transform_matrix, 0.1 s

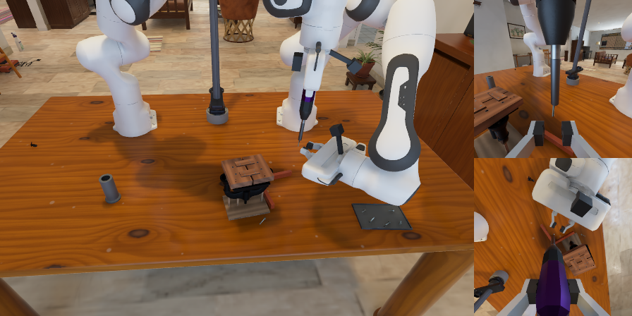R 460 242 361, 0 0 -100, 95 -31 0, 32. L 484 263 182, -71 -71 0, -71 71 0, 20. Camera 1118 3 669, -78 6 -63, 7 100 1
right matrix: 0.308 0.951 -0.001 0.460 0.951 -0.308 0.002 0.242 0.001 -0.001 -1.000 0.361; gripper: 0.032
left matrix: 0.001 -0.708 -0.706 0.484 0.001 0.706 -0.708 0.263 1.000 0.000 0.001 0.182; gripper: 0.020

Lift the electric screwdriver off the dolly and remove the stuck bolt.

right matrix: 0.308 0.951 -0.001 0.460 0.951 -0.308 0.002 0.242 0.001 -0.001 -1.000 0.362; gripper: 0.023
left matrix: 0.000 -0.708 -0.706 0.477 0.000 0.706 -0.708 0.257 1.000 0.000 0.000 0.183
